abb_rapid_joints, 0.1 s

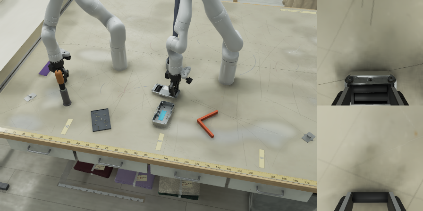R joints -50 35 8 122 -12 23 46, 265 -628 31, 0 0 -100, 37 93 0, 48. L joints 72 33 23 128 -30 24 -104, 250 52 43, 0 0 -100, 98 -20 0, 54. Camera 1592 259 1328, -68 -15 -72, -21 98 -1
T_ROB_R: MoveAbsJ [-49.5,35.2,8.3,122.4,-12.2,23.4,45.8], vmax, fine, tool0;
T_ROB_R: g_MoveTo 47.9;
T_ROB_L: MoveAbsJ [72.2,32.8,22.6,127.5,-29.8,24.5,-103.7], vmax, fine, tool0;
T_ROB_L: g_MoveTo 54.0;

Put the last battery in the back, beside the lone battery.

T_ROB_R: MoveAbsJ [-49.3,34.6,8.5,122.4,-12.1,24.0,45.7], vmax, fine, tool0;
T_ROB_R: g_MoveTo 42.1;
T_ROB_L: MoveAbsJ [72.6,32.3,23.2,127.4,-29.3,25.1,-104.1], vmax, fine, tool0;
